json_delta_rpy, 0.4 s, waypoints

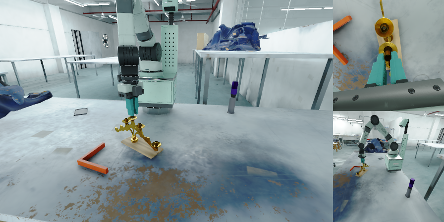R 432 -6 153, 1 0 -100, -87 49 0, 14. Camera 1032 231 401, -92 -14 -36, -15 99 0

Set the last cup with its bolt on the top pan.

{"arm": {"position": {"x": -0.7, "y": -0.4, "z": -6.2}, "rotation": {"roll": 0.0, "pitch": 0.0, "yaw": 1.0}, "grip": 0.12}}
